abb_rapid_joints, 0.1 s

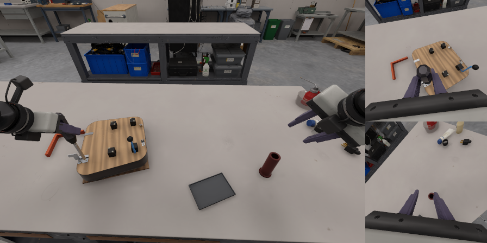R joints 43 60 -26 121 56 -96 93, 511 -341 257, 53 -4 -85, -70 -58 -41, 50. L joints 76 81 -78 116 63 -60 42, 529 389 217, 60 0 -80, 0 -100 0, 31. Torso joints 377. Base. Camera 155 3 594, 76 2 -66, 3 -100 0
T_ROB_R: MoveAbsJ [43.1,59.8,-25.8,120.5,56.3,-96.3,93.2], vmax, fine, tool0;
T_ROB_R: g_MoveTo 49.6;
T_ROB_L: MoveAbsJ [75.7,81.2,-77.8,116.5,63.4,-59.7,41.7], vmax, fine, tool0;
T_ROB_L: g_MoveTo 30.7;
Set_torso [377.0];
Set_base [0.0,0.0,0.0];

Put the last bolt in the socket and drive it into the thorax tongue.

T_ROB_R: MoveAbsJ [43.0,59.9,-25.7,120.6,56.3,-96.3,93.2], vmax, fine, tool0;
T_ROB_L: MoveAbsJ [75.4,81.0,-77.9,116.3,63.2,-59.3,41.8], vmax, fine, tool0;
T_ROB_L: g_MoveTo 21.1;
